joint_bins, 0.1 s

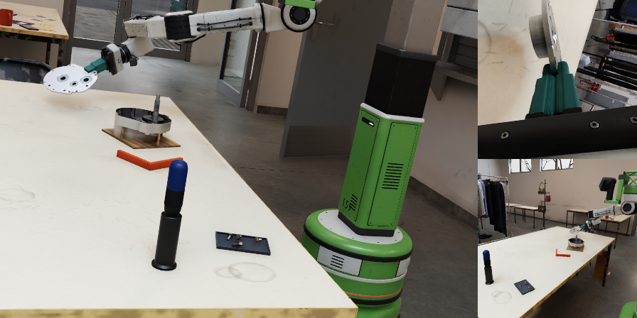R joints 13 74 92 65 -16 -96 -29, 914 -351 132, 82 34 -47, 31 43 85, 5. Torso joints 416. Base. Camera 1147 1996 553, -32 -91 -27, -94 29 17

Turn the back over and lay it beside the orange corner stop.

124 128 121 132 126 127 121 0 128 128 128 128
